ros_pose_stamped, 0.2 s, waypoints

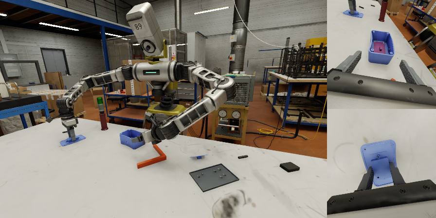R 449 -367 20, 0 0 -100, -30 -95 0, 40. L 372 86 73, -31 -85 -43, -94 35 0, 100. Base. Camera 934 491 406, -86 -44 -28, -44 90 -5
right_pose: {position: {x: 0.4488, y: -0.3665, z: 0.0196}, orientation: {x: 0.989, y: -0.151, z: 0.001, w: 0.001}}
right_gripper: {position: 0.0400}
left_pose: {position: {x: 0.3724, y: 0.0856, z: 0.0725}, orientation: {x: 0.483, y: -0.694, z: 0.306, w: 0.438}}
left_gripper: {position: 0.1000}
base: {forward: 0.0000, left: 0.0000, turn_left: 0.000}

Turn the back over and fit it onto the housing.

right_pose: {position: {x: 0.4489, y: -0.3665, z: 0.0226}, orientation: {x: 0.988, y: -0.155, z: 0.002, w: 0.000}}
right_gripper: {position: 0.0300}
left_pose: {position: {x: 0.3712, y: 0.0851, z: 0.0743}, orientation: {x: 0.489, y: -0.684, z: 0.302, w: 0.449}}
left_gripper: {position: 0.0960}
base: {forward: -0.0007, left: 0.0000, turn_left: 0.000}
